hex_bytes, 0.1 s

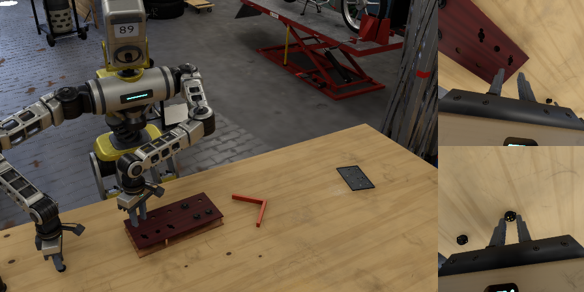R -485 996 869, 0 100 0, 28 0 -96, 22. L -250 915 972, 1 100 0, -53 0 -85, 29. Base. Camera 1794, 0 55 84, 100 0 0

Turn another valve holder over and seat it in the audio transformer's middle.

8047FC823800800800CD3800800800800800800BD0800800800
